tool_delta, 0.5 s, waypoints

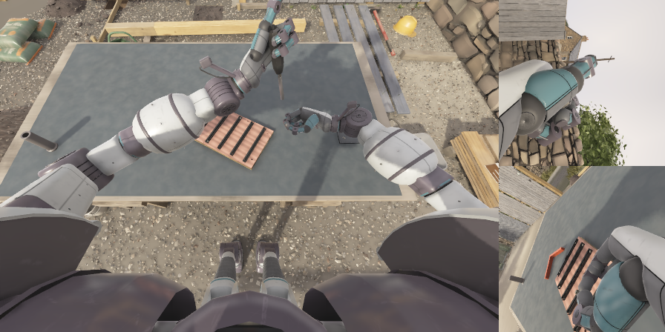R 142 587 398, -89 13 -43, -37 33 87, 0, tips 24 49 133, 28 65 135, 9 56 78. L 119 247 420, 75 -59 -30, -35 2 -94, 0, tips 85 -118 98, 32 -46 83, 7 -42 72. Base. Head 0 68. Camera 726, 0 93 38, 100 0 0

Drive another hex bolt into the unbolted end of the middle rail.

R500499500t500503498i500497498m500500500 L473502492500500500500t499500500i500498496m500496498 B500500500
